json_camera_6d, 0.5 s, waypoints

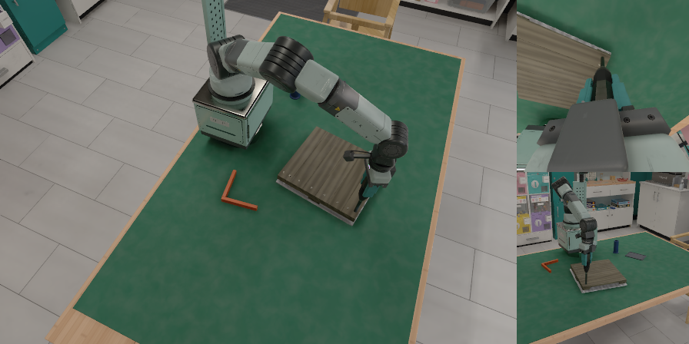R 329 47 1068, -3 57 82, -2 82 -57, 34. Camera 1108, 0 -56 -83
{"arm": {"position": [0.329, 0.047, 1.068], "rotation": [0.999, 0.038, 0.015, -0.022, 0.819, -0.574], "gripper": 0.034}}

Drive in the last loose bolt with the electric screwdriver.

{"arm": {"position": [0.328, 0.050, 1.072], "rotation": [0.999, 0.041, 0.021, -0.022, 0.821, -0.570], "gripper": 0.024}}
